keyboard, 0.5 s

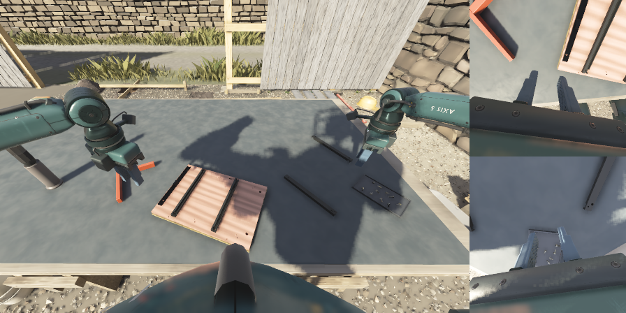R 427 413 431, 0 100 -1, 53 1 85, 34. L -278 367 308, 0 100 1, 94 0 -35, 34. Base. Head 0 43. Camera 502, 0 68 73, 100 0 0

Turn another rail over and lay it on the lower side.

R> d26 f13 w35 e22 L> a21 r14 s30
